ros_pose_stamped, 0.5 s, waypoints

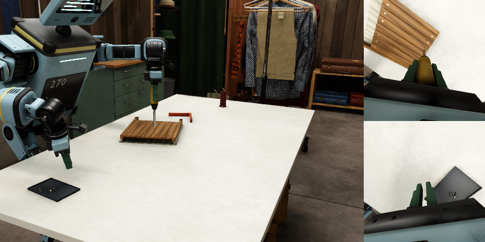R 508 -418 825, 0 27 -96, 69 -69 -20, 11. L 569 59 976, 0 0 -100, 64 -77 0, 34. Base. Camera 1361 -1259 1328, -43 86 -29, 89 45 2
right_pose: {position: {x: 0.5076, y: -0.4185, z: 0.8254}, orientation: {x: -0.919, y: -0.370, z: -0.051, w: 0.128}}
right_gripper: {position: 0.0106}
left_pose: {position: {x: 0.5688, y: 0.0592, z: 0.9757}, orientation: {x: 0.940, y: 0.342, z: -0.003, w: 0.002}}
left_gripper: {position: 0.0340}
base: {forward: 0.0000, left: 0.0000, turn_left: 0.000}

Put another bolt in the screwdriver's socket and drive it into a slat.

right_pose: {position: {x: 0.5050, y: -0.5012, z: 0.8191}, orientation: {x: -0.960, y: -0.280, z: -0.002, w: -0.001}}
right_gripper: {position: 0.0108}
left_pose: {position: {x: 0.5685, y: 0.0591, z: 0.9772}, orientation: {x: 0.940, y: 0.342, z: -0.002, w: 0.002}}
left_gripper: {position: 0.0245}
base: {forward: 0.0000, left: -0.0001, turn_left: 0.000}
